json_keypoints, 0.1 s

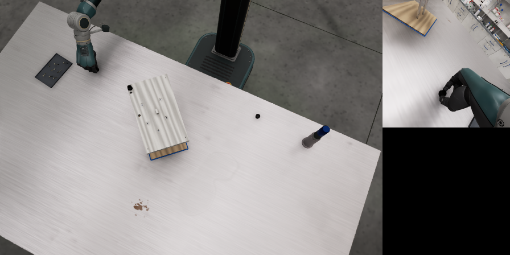R 568 -411 16, 0 0 -100, 87 49 0, 5, tips 15 33 124, 16 61 126, 6 45 63, -10 43 56, -22 42 51. Base. Camera 1006 275 1310, -28 -13 -95, -44 90 1
{"arm": {"points": [567.7, -410.8, 136.3, 556.9, -417.2, 16.3, 578.4, -405.0, 16.2], "thumb": [15.2, 33.2, 124.3], "index": [15.7, 60.6, 125.7], "middle": [6.4, 45.2, 62.9], "ring": [-10.3, 43.0, 56.0], "little": [-21.6, 41.9, 50.6]}, "base": [0.0, 0.0, 0.000]}

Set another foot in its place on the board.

{"arm": {"points": [567.9, -410.0, 144.2, 559.2, -415.3, 24.2, 576.6, -405.4, 24.1], "thumb": [16.0, 42.7, 121.6], "index": [17.3, 51.8, 123.4], "middle": [6.3, 45.3, 63.0], "ring": [-10.4, 43.3, 55.9], "little": [-21.2, 41.9, 50.5]}, "base": [0.0, -0.2, 0.000]}
